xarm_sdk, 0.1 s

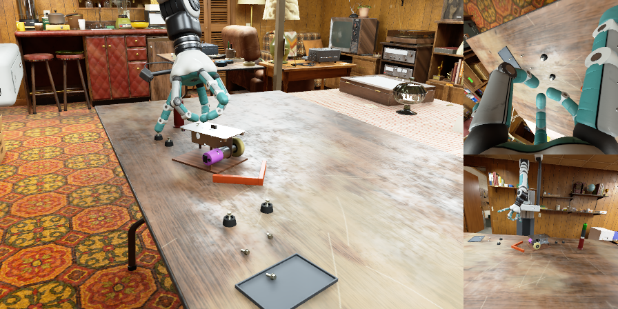R 507 -74 207, 3 -44 -90, 93 34 -14, 20, tips 0 -18 132, 111 -36 131, 11 14 132, -10 15 133, -113 -36 129. Base. Camera 230 -858 437, 38 86 -35, 92 -40 0
arm.set_servo_cartesian([506.7, -73.5, 206.8, -171.0, 24.8, 114.0])
arm.set_gripper_position(109)
arm.move_thumb(0.0, -18.1, 132.5)
arm.move_index(111.3, -36.1, 130.7)
arm.move_middle(10.6, 14.4, 132.2)
arm.move_ring(-10.4, 15.1, 132.6)
arm.move_little(-113.2, -36.3, 128.7)
base.move(0.0, 0.0, 0.0)

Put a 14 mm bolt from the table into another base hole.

arm.set_servo_cartesian([499.8, -103.7, 201.7, -179.4, 22.5, 89.6])
arm.move_thumb(0.0, -17.9, 132.5)
arm.move_index(113.0, -37.3, 128.8)
arm.move_middle(10.7, 14.5, 132.2)
arm.move_ring(-10.3, 15.0, 132.7)
arm.move_little(-113.3, -36.2, 128.7)
